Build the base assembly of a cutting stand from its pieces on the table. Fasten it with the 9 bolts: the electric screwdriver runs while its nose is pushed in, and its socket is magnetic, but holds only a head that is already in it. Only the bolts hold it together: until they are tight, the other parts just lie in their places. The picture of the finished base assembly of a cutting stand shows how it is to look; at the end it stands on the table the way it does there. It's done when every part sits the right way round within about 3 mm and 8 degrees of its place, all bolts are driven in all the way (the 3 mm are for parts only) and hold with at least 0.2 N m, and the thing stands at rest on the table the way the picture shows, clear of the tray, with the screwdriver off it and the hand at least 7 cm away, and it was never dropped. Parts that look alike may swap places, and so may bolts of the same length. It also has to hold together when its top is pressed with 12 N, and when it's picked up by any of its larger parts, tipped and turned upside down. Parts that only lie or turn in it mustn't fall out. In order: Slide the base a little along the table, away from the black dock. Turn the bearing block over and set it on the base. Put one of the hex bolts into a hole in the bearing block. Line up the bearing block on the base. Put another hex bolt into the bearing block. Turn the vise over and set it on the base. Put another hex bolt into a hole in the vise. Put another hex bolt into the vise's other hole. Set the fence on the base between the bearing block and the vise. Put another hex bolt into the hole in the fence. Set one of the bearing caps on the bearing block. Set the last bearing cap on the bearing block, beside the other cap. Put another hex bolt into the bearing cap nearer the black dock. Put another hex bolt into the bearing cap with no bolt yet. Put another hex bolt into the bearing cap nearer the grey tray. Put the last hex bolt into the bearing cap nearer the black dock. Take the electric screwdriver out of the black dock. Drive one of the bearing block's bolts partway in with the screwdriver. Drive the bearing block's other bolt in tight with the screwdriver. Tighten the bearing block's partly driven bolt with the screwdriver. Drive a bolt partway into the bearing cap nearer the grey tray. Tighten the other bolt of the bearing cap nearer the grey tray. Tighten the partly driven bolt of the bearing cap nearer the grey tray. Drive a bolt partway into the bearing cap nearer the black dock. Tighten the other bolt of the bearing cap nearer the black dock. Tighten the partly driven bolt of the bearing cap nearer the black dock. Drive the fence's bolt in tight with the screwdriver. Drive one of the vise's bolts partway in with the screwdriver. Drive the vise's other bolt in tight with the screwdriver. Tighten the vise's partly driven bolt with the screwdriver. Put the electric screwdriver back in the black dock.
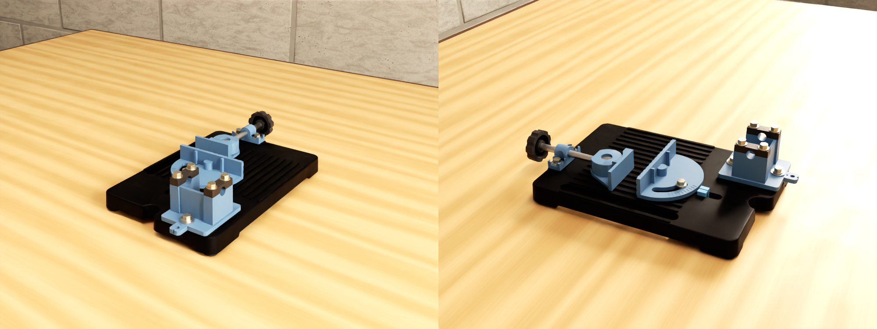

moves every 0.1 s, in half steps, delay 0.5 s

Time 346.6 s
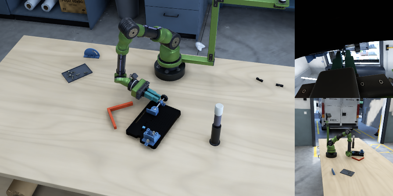C544 R499808565583519448553500585011e468721591

hold
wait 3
R500500500500500500515
R500500500500500500504
hold
hold
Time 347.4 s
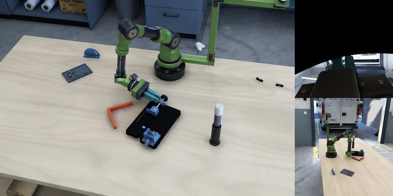C544 R499808565583519448553500585011e468722591

hold
hold
hold
hold
hold
